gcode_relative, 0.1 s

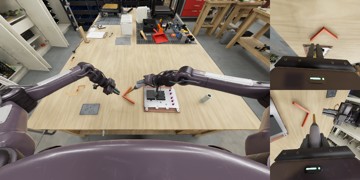R 524 -41 233, 38 66 -65, -16 74 66, 36. L 511 131 135, -1 -53 -85, 100 -4 2, 7. Base. Head 0 55. Camera 130 0 721, 57 0 -82, 0 -100 0

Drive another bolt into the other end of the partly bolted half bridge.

T1 G91 G1 X-0.2 Y-21.8 Z0.4 A-4.2 B0.3 C-0.9 S0.0
T2 G91 G1 X-5.5 Y19.3 Z-5.1 A2.6 B-1.8 C-3.3 S9.3
